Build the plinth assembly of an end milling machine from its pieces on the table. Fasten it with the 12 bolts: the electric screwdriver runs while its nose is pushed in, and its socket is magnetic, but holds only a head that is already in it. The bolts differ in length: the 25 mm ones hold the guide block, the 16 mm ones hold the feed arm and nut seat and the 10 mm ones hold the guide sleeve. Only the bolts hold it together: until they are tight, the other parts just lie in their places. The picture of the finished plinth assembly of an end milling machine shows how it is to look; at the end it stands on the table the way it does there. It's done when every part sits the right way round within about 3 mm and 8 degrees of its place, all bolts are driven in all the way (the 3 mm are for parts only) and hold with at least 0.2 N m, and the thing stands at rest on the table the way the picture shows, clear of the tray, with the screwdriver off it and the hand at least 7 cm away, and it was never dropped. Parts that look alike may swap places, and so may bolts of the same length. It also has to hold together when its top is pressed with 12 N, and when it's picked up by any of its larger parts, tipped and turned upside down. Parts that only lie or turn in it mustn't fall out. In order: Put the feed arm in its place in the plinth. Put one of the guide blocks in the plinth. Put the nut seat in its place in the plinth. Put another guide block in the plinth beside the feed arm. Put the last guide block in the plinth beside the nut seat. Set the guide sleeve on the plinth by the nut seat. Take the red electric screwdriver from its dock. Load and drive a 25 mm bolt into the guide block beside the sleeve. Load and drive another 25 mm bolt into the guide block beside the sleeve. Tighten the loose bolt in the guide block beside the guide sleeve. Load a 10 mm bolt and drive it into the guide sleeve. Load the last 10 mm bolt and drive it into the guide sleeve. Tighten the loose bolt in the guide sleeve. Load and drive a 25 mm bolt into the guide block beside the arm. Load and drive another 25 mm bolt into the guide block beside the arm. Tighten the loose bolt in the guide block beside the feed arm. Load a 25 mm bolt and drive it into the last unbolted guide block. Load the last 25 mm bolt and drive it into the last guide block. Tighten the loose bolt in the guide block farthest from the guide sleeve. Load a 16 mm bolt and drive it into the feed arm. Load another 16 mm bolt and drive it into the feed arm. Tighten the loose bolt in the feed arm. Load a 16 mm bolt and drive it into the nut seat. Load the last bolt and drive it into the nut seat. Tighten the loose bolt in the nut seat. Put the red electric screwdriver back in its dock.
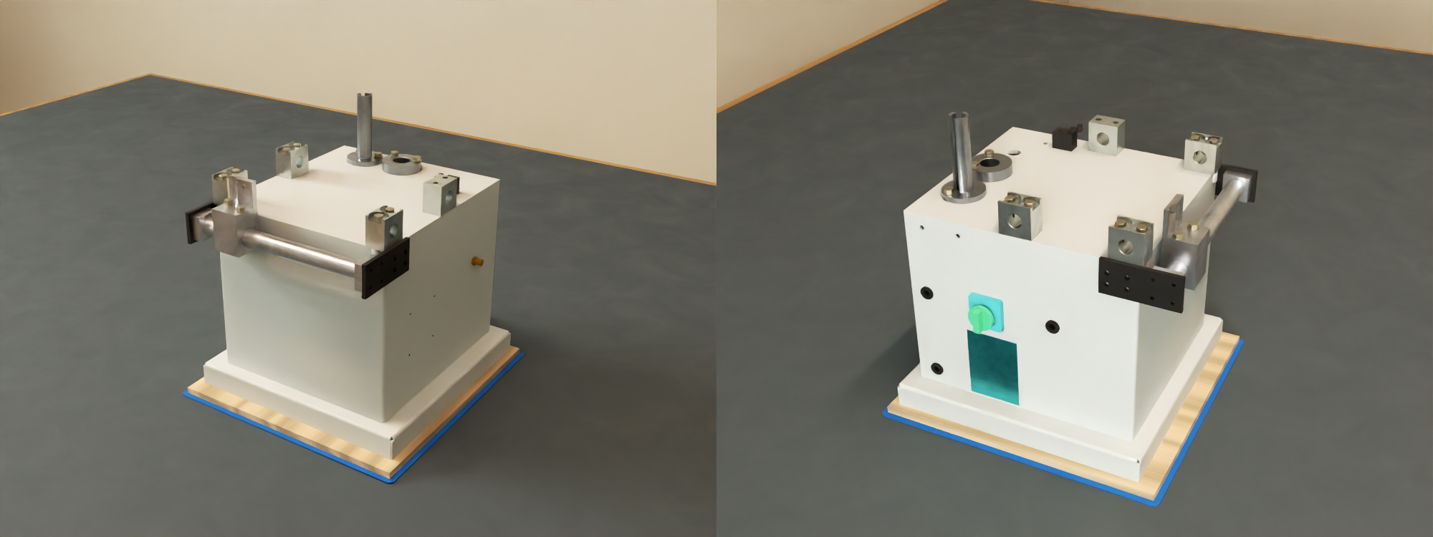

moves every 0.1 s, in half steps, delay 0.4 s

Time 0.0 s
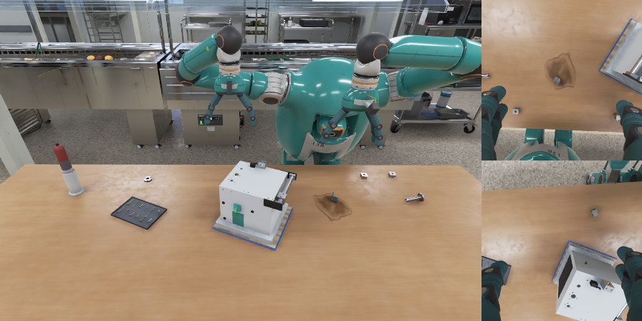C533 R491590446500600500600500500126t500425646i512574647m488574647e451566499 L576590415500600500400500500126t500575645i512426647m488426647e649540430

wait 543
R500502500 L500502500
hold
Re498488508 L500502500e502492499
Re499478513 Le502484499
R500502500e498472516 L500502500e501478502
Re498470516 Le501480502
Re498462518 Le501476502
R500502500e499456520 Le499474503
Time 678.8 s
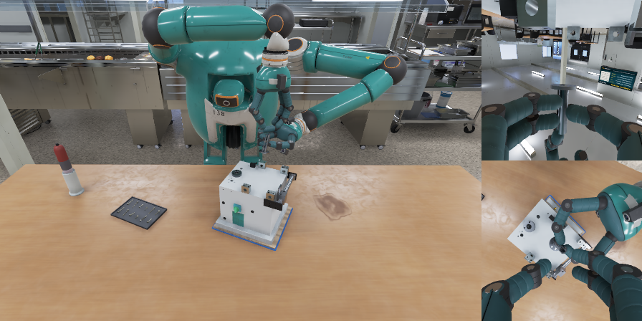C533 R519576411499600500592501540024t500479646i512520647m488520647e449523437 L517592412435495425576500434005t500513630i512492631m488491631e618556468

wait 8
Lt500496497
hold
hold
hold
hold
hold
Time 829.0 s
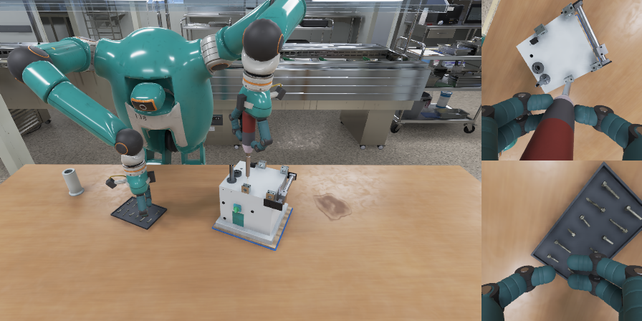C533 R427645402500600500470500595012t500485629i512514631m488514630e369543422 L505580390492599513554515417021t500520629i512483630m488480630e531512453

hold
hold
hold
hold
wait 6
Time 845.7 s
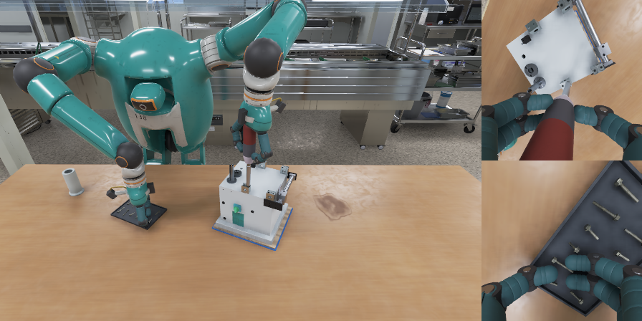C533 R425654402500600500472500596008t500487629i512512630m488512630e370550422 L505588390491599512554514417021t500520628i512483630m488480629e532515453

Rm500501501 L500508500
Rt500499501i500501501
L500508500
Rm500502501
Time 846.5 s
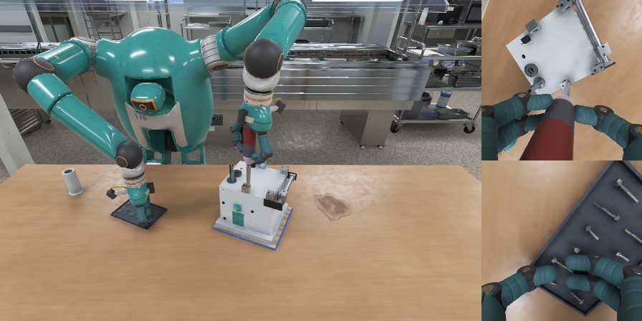C533 R425654402500600500472500596008t500487630i512512631m488512631e370550422 L505588390491599512554514417021t500520628i512483630m488480629e532515453

hold
hold
hold
hold
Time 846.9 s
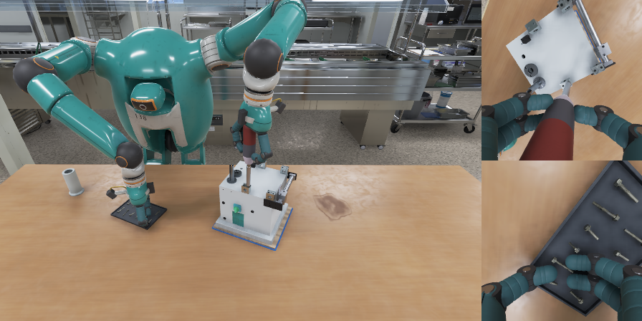C533 R425654402500600500472500596009t500487630i512512631m488513631e370550422 L505588390491599512554514417021t500520628i512483630m488480629e532515453

hold
hold
Rt500502500i500498500m500498500
Rt500505500i500495500m500495500
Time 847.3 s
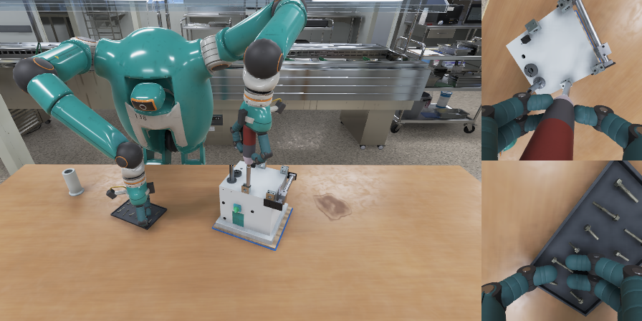C533 R425654402500600500472500596009t500487630i512512631m488513631e370550422 L505588390491599512554514417021t500520628i512483630m488480629e532515453

hold
Rt500504500i500495500m500495500
Rt500504500i500495500m500495500
Rt500499500i500499500m500499500
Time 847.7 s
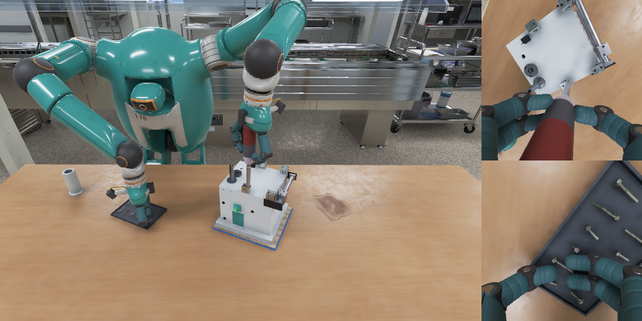C533 R425654402500600500472500596006t500488630i512511631m488511631e370550422 L505588390491599512554514417021t500520628i512483630m488480629e532515453

Rt500501499i500498499m500498499
Rt500502499i500498499m500498499
hold
Rt500502499
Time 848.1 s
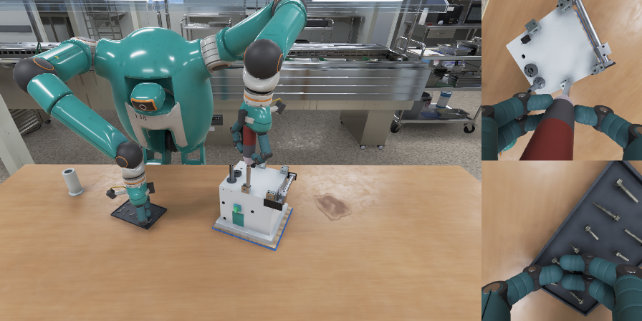C533 R425654402500600500472500596000t500493629i512505631m488506631e370550422 L505588390491599512554514417021t500520628i512483630m488480629e532515453

hold
Re484520498
hold
hold
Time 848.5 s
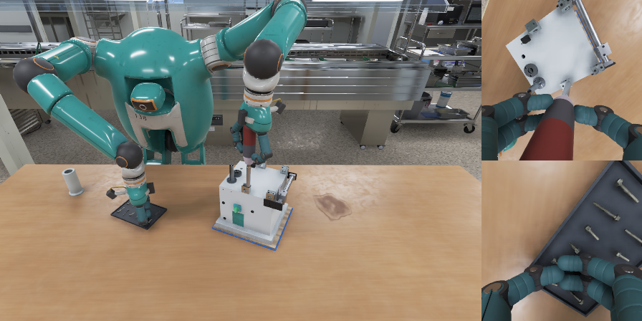C533 R425654402500600500472500596000t500494629i512504630m488504630e370550422 L505588390491599512554515417021t500520628i512483630m488480629e532515453

R500498500
R500492500
R500482500 Li500512494
R502470499
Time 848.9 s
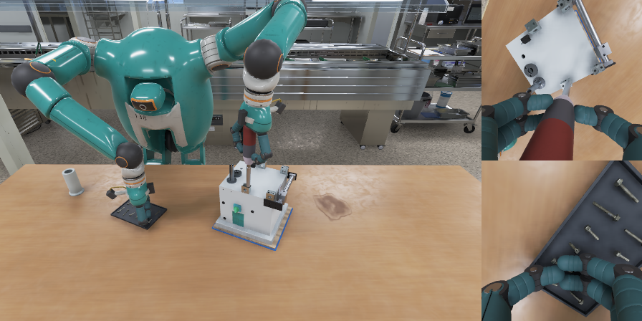C533 R425654401500600500472500596000t500494628i512504630m488504630e368552421 L505588390492599512554515417021t500520628i512483630m488480629e532515453

R502470499
R501478502
R501486502
R500494500
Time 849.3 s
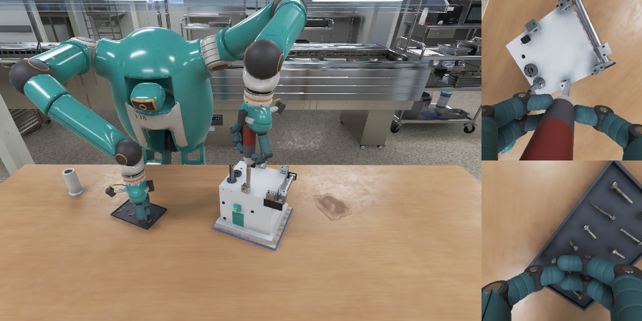C533 R425650401500600500472500596000t500494628i512504630m488504630e367549421 L505588390491599512554515417021t500520628i512483630m488480629e532515453

hold
hold
hold
hold
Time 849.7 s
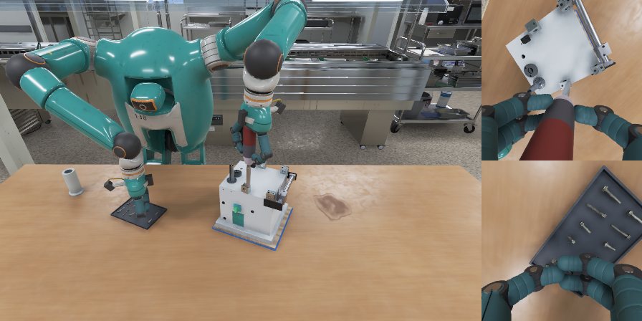C533 R425647402500600500472500596000t500494628i512504630m488504630e366547421 L505588390491599512554515417021t500520628i512483630m488480629e532515453

hold
hold
hold
hold
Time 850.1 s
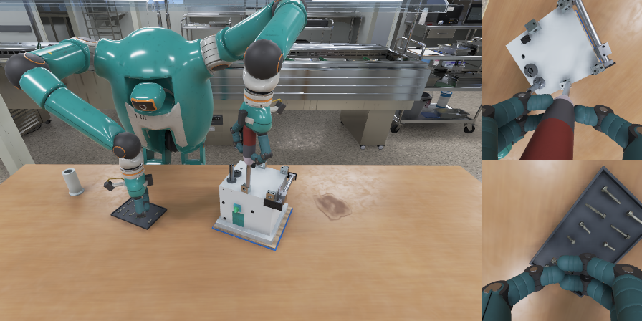C533 R425647402500600500472500596000t500494628i512504630m488504630e366547421 L505588390491599512554515417021t500520628i512483630m488480629e532515453

hold
hold
hold
hold
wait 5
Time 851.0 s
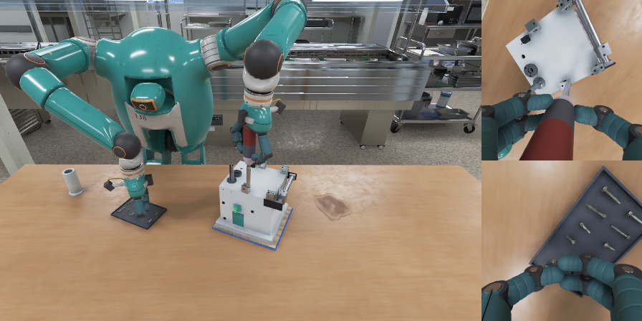C533 R425647402500600500472500596000t500494628i512504630m488504630e366547421 L505588390491599512554515417021t500520628i512483630m488480629e532515453

hold
hold
hold
Lt500489495
hold
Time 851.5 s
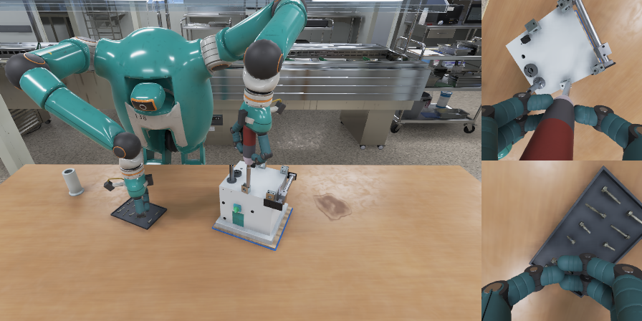C533 R425647402500600500472500596000t500494628i512504630m488504630e366547421 L505588390491599512554515417021t500520628i512483630m488480629e532515453

hold
hold
hold
hold
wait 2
